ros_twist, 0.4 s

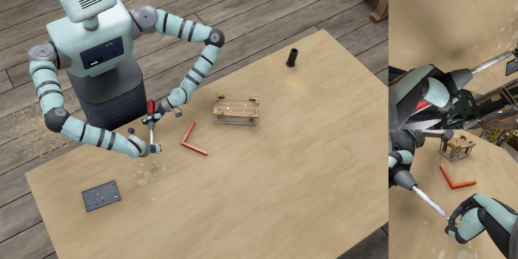R 517 -2 66, -38 -8 -92, 36 90 -23, 0, tips 15 35 90, 16 45 91, 5 38 53. L 384 33 92, 1 -99 14, 24 14 96, 0, tips 12 -34 101, 17 -40 102, 4 -37 101. Base. Camera 1260 -231 1492, -44 27 -86, 51 86 0

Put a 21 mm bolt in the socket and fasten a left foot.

right_twist: {linear: {x: 0.004, y: 0.004, z: 0.001}, angular: {x: 0.05, y: 0.10, z: 0.26}}
right_gripper: {position: 0.000}
right_thumb: {thumb_x: 0.000, thumb_y: 0.000, thumb_z: 0.000}
right_index: {index_x: 0.000, index_y: 0.000, index_z: 0.000}
right_middle: {middle_x: 0.000, middle_y: 0.000, middle_z: 0.000}
left_twist: {linear: {x: 0.000, y: 0.000, z: 0.000}, angular: {x: 0.00, y: 0.00, z: 0.00}}
left_gripper: {position: 0.000}
left_thumb: {thumb_x: 0.000, thumb_y: 0.000, thumb_z: 0.000}
left_index: {index_x: 0.000, index_y: 0.000, index_z: 0.000}
left_middle: {middle_x: 0.000, middle_y: 0.000, middle_z: 0.000}
cmd_vel: {linear: {x: 0.000, y: 0.000}, angular: {z: 0.000}}
